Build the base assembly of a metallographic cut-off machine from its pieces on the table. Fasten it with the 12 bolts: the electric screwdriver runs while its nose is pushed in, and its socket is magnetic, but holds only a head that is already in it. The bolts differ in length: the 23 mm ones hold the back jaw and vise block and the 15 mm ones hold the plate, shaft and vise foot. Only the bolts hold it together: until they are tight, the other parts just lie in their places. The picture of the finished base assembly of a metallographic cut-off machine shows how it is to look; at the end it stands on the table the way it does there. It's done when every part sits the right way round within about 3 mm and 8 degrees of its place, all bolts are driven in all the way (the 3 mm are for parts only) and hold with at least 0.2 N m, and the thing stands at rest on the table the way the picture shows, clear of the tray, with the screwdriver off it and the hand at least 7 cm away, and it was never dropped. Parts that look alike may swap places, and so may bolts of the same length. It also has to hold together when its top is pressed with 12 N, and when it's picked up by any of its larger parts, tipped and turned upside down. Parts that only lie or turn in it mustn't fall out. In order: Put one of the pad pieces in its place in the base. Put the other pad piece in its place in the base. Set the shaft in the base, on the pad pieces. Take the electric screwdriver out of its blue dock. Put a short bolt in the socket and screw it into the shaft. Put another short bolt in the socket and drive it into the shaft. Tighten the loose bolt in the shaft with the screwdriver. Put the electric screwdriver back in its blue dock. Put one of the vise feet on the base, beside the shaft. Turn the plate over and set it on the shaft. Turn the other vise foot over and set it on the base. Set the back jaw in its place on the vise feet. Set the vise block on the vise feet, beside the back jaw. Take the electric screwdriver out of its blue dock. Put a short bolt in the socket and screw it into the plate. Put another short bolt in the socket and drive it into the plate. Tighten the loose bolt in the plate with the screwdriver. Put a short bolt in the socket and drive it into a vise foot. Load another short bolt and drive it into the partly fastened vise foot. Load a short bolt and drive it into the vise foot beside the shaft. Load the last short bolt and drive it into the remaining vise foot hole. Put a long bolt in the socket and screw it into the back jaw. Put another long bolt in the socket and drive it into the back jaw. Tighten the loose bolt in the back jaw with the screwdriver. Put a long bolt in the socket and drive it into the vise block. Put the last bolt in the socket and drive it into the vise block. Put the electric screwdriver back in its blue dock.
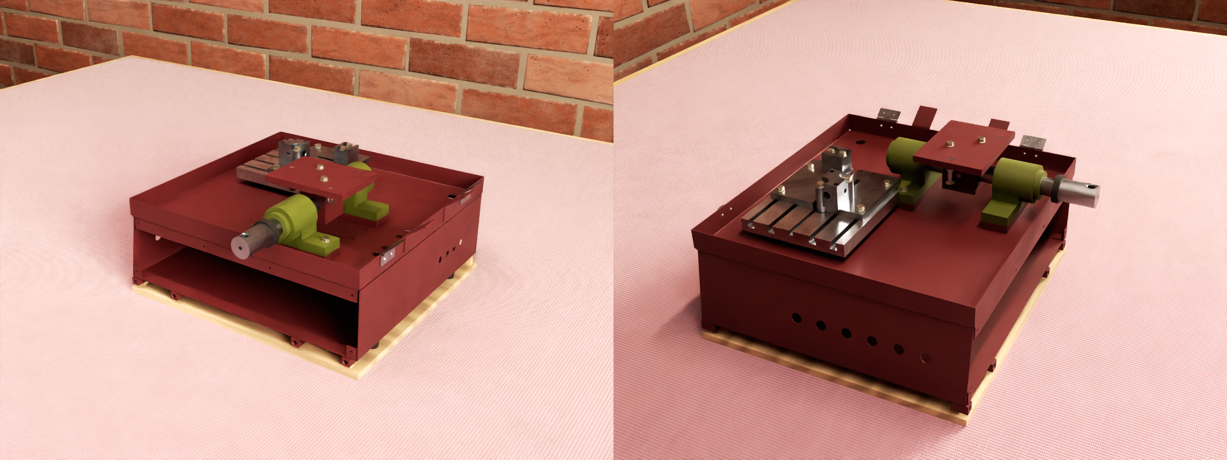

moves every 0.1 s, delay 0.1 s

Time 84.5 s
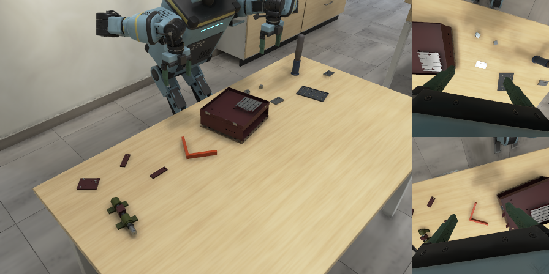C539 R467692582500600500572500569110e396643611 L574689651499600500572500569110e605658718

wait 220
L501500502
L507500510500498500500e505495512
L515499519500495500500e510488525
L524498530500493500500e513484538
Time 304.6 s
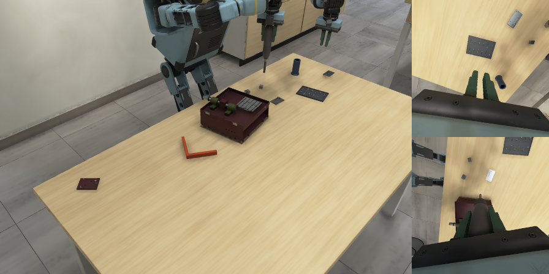C539 R567669634499600500596501472036e501630598 L643694666499600500416499554013e623643741

R500494500 L501553500e500519500
R501494500 L500555500
L500554501
L500553502
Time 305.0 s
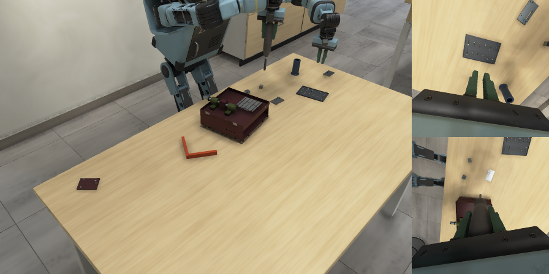C539 R567667634499600500596501472036e501628598 L643718666498600500416499554013e623652741

L500550501
L499545500
L499534500
L500523501
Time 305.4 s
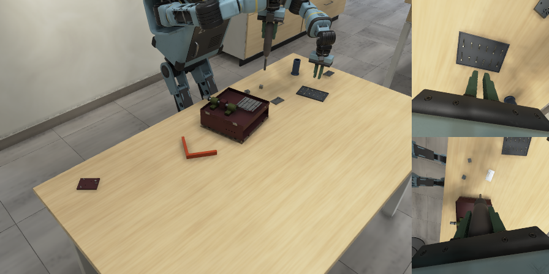C539 R567667634499600500596501472036e501628599 L643738667498600500416499554013e622662738

L500511500
L500503500
L500500500
hold
hold
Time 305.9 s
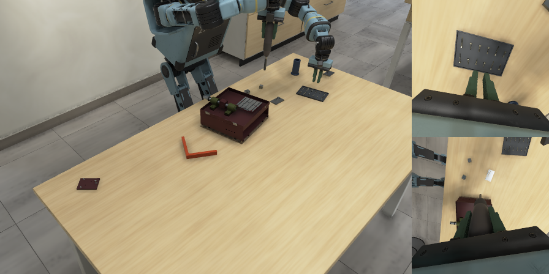C539 R567667634499600500596501472036e501628598 L643743667499600500416499554013e622665738

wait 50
L499505501500501500503
L497514501500503500500
L496522501500504500494
L496525501500504500500
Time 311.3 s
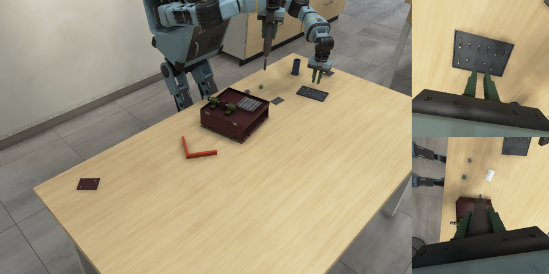C539 R567667634499600500596501472036e501628598 L642745667499600500417499556016e621667737

L497522502500503500500
L499515501
L500510501500501500500
L500506501
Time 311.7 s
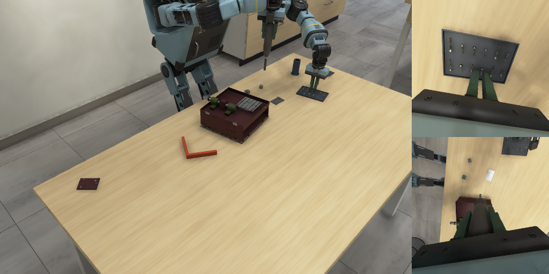C539 R567667634499600500596501472036e501628598 L641755667498600500419499559010e620671736

L500504501
L500503500
hold
hold
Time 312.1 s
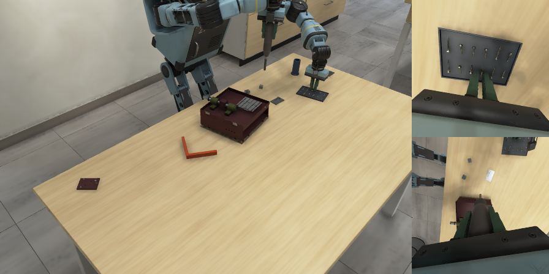C539 R567667634499600500596501472036e501628598 L641757668499600500420499559010e620672736

L499501500500500500497
L499502500
hold
hold
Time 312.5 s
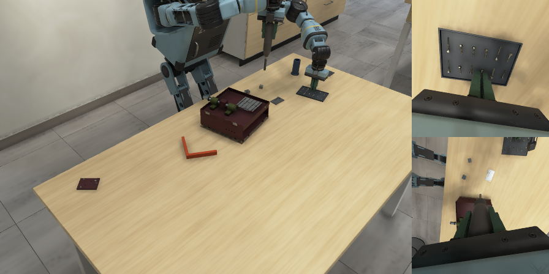C539 R567667634499600500596501472036e501628598 L641757668499600500420499559004e620672736

L499502500500500500495
hold
hold
hold
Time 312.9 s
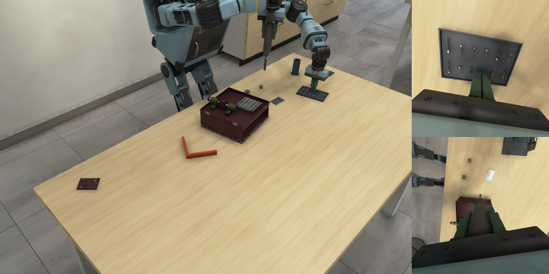C539 R567667634499600500596501472036e501628598 L641757667499600500420499559002e620672736

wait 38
L499501501
L499493500
R501499500 L497482499499500501500
L488472494495501505500
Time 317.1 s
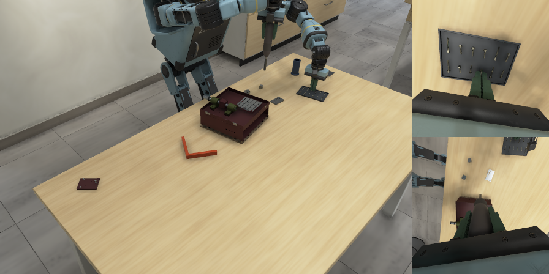C539 R567667634499600500596501472036e501628598 L641755667499600500420499559002e620672736

L476468487490502510500e506488514
R500499500 L463472481486502515500
L454477476482502519500
L450481475480503520500
